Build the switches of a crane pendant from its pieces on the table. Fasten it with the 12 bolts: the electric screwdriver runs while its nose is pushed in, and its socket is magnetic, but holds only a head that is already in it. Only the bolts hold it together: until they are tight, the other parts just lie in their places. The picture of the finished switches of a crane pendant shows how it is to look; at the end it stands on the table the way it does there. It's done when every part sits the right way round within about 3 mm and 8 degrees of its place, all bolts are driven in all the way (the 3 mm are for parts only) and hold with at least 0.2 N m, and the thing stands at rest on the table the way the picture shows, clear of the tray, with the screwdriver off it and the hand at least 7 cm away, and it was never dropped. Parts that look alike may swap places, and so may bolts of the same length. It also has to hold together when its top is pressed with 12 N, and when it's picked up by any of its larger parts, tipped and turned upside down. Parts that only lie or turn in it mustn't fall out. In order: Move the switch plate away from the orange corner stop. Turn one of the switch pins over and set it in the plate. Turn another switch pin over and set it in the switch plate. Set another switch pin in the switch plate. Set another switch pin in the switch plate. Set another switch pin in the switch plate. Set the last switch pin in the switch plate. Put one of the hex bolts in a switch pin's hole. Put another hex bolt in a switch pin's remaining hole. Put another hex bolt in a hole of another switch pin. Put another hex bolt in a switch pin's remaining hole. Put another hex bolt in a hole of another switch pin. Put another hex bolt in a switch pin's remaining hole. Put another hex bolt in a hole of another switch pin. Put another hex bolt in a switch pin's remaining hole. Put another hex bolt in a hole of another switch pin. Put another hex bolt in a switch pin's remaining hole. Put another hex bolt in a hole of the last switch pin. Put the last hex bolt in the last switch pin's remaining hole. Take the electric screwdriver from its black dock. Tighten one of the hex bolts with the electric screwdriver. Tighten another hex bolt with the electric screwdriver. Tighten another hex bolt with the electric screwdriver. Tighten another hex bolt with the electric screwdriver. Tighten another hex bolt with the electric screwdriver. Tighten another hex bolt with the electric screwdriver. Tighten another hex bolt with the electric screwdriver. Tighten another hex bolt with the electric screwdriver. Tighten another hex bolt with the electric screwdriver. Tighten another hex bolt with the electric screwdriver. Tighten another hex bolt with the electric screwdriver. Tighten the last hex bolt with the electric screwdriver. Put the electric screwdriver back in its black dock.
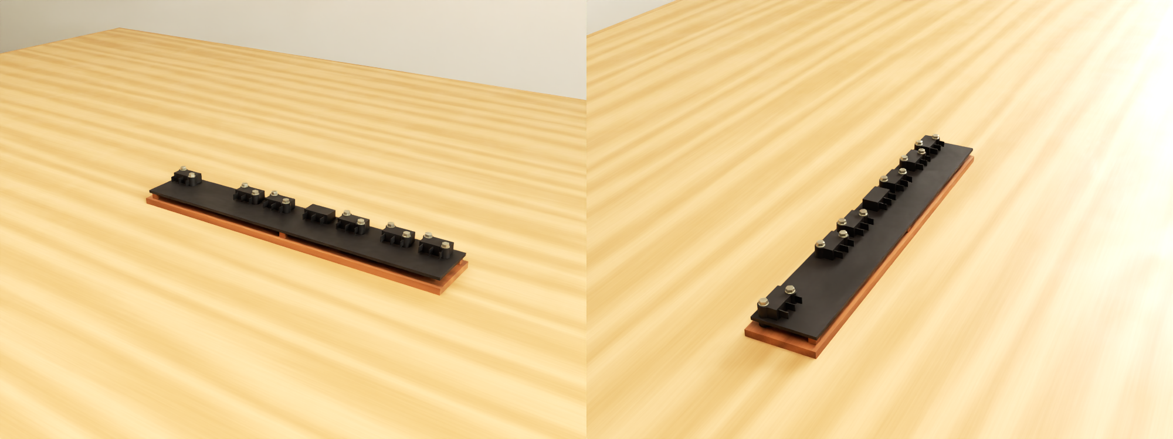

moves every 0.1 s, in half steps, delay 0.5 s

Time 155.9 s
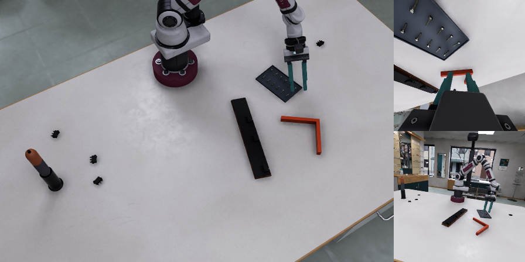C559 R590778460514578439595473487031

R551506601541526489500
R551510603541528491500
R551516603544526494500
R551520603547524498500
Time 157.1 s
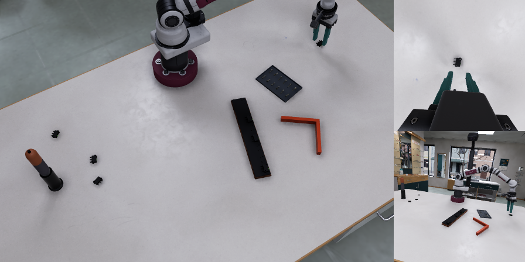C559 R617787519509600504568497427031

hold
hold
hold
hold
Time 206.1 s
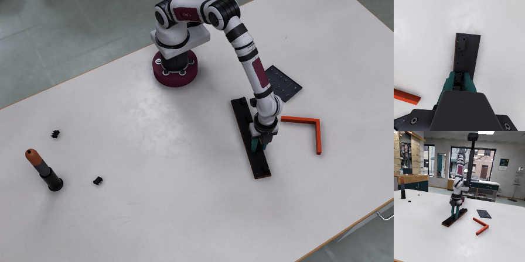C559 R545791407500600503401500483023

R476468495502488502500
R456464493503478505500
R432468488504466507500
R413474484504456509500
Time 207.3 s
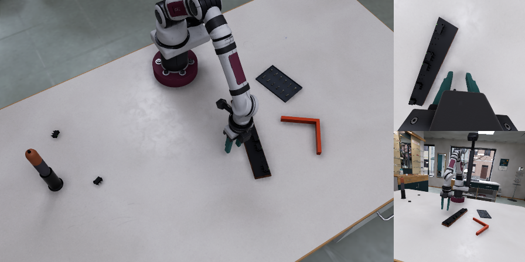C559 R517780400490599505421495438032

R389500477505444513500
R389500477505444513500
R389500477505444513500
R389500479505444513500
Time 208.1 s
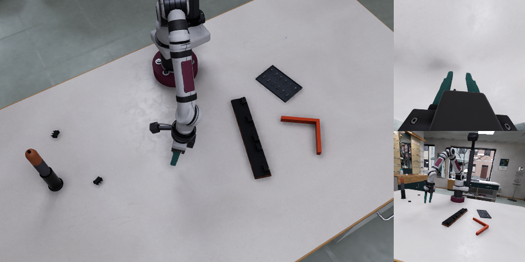C559 R471779389475597497492495400032

R389514477505444511500
R394518476503448512500
R407522477503454512500
R424526482502464510500
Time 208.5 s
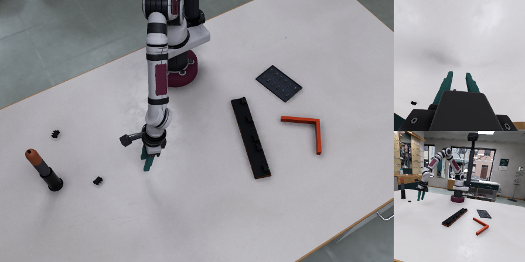C559 R449780384470595489533499406032

R446528487501474506500
R465526491499484504500
R483520496499492504500
R492514500
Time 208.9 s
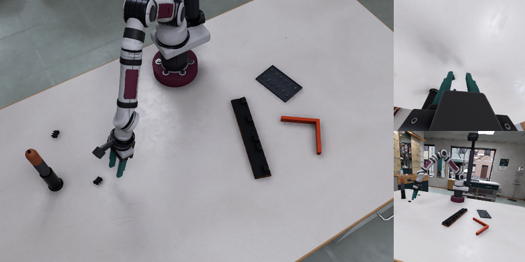C559 R427783379470593481566506425032

R498506498
R500502500500500500500
hold
R500500500
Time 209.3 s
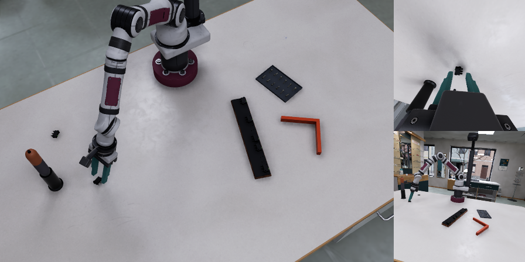C559 R418789377470593477577509437032

hold
hold
hold
hold
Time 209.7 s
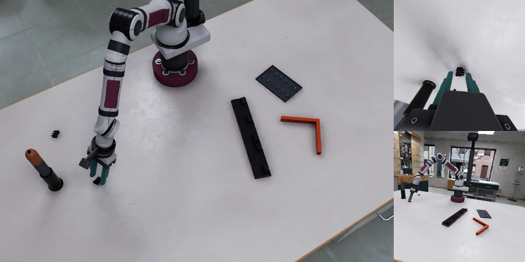C559 R417790377470592476578509438032

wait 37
R500504500
R500508500
R500512500
R500512500
R500508500
R500504500
hold
R500502500
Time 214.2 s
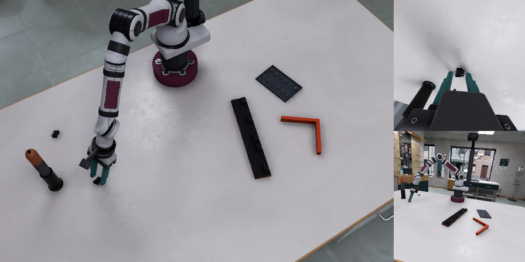C559 R417792377470592476578510438032

R500502500500500500497
R500502500500500500496
R500502500500500500508
R500502500500500500497
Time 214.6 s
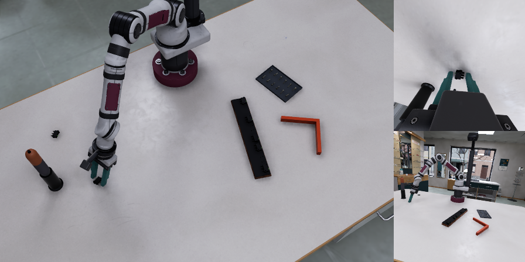C559 R417793377470592476578509438032

hold
R500502500
hold
R500500500500500500497
hold
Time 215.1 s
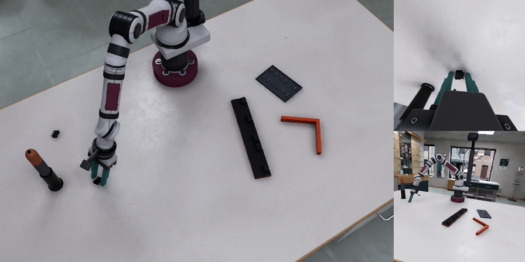C559 R417793377470592476578509438030

hold
hold
hold
hold
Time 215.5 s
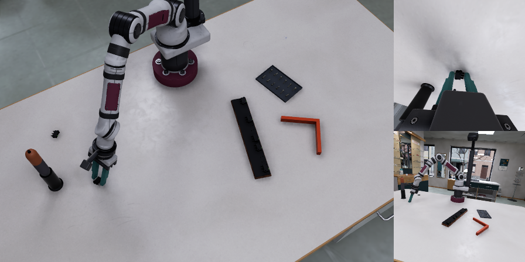C559 R417793377470592476578509438023

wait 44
R500498500
R502490500
R508482500500504500500
R523470501500512500500
R540464504500520500500
R559468506500530500500
R576476510500540500500
R593480512500546500500
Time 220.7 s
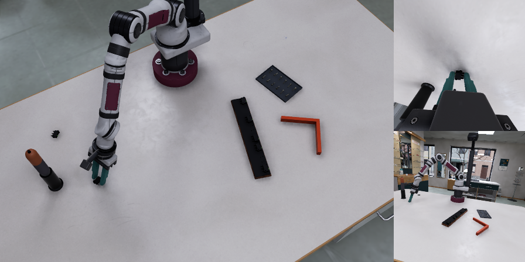C559 R418792377470592476577509437023

R603484514500550498500
R606488516500554498500
R605490514500554498500
R607494511500554498500
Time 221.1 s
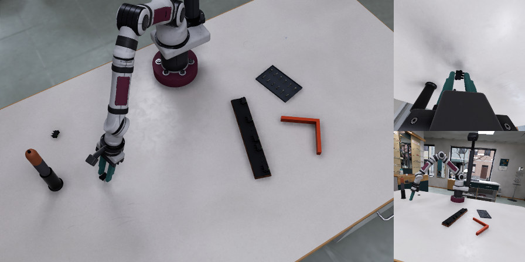C559 R427785378466592481565509425023

R611496510500554498500
R614498514500554498500
R614500514502556498500
R612502514501556496500
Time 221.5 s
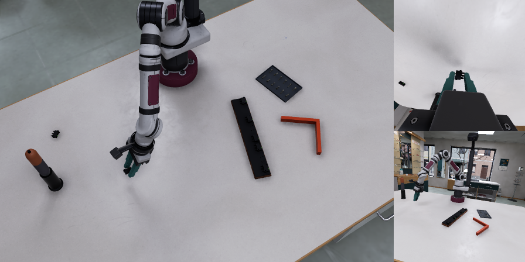C559 R448781381461592494534508406023

R611504512499556496500
R612504514500554498500
R614504514500554498500
R613504512500556498500
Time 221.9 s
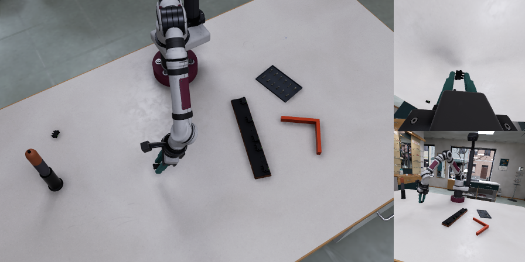C559 R470780384461592509495507400023

R613502512500556498500
R612504514497556497500
R612506514497556497500
R611510512499556496500
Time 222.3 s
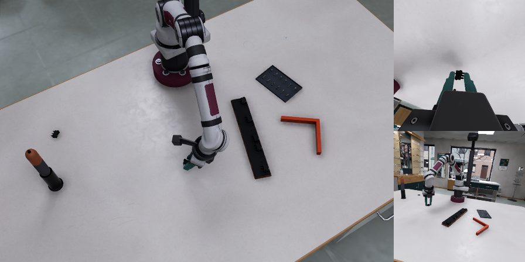C559 R493780387468592523457507410023

R607510511500554498500
R595510512500550498500
R582510511499544496500
R567516508499534496500
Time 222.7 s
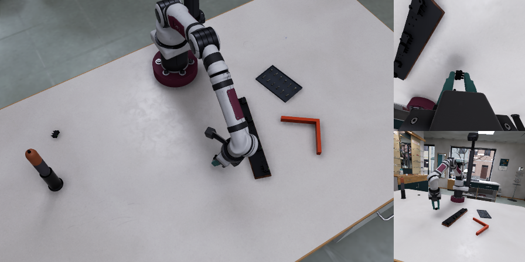C559 R516781391479592532425506434023

R552520505499526496500
R535522502500516498500
R520520500498510498500
R510516500
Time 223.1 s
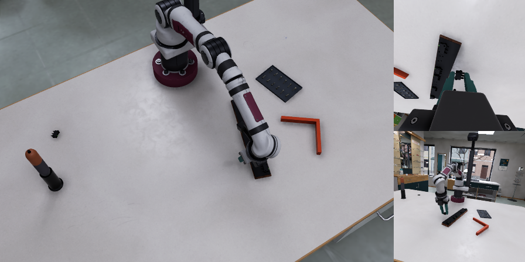C559 R537782395491592538406505466023

R504510499500502498500
hold
R500502498
hold
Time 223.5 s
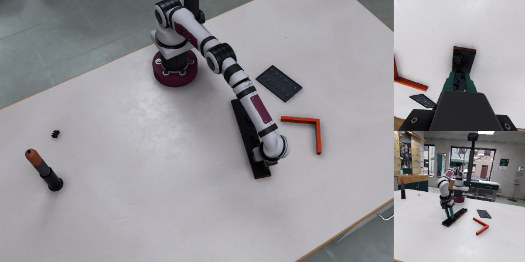C559 R547786396498592538402506481023

R500500500
hold
hold
hold
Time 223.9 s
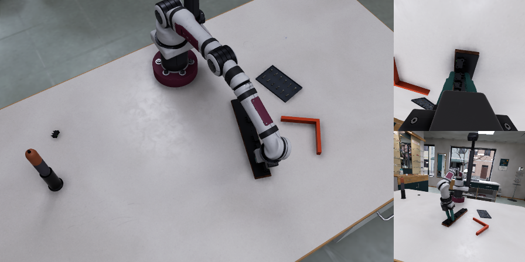C559 R547788396499593538402506483023

hold
hold
hold
hold
